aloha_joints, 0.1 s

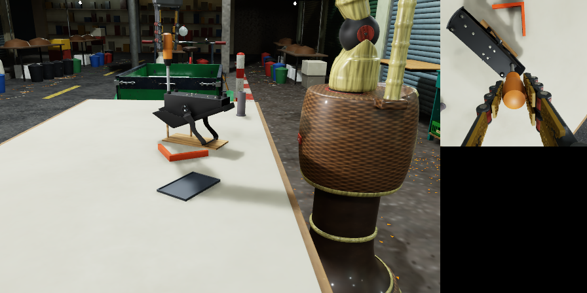R joints -2 20 16 79 -2 63 69, 678 16 344, 5 -3 -100, 91 41 3, 36. Torso joints 215. Base. Camera 456 1288 400, 3 -95 -31, -100 -3 1
[-0.038, 0.341, 0.281, 1.373, -0.036, 1.099, 1.204, 0.27, 0.215, 0.000, 0.000, 0.000]

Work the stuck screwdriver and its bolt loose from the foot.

[-0.037, 0.355, 0.290, 1.376, -0.028, 1.095, 1.200, 0.15, 0.214, 0.000, 0.000, 0.000]
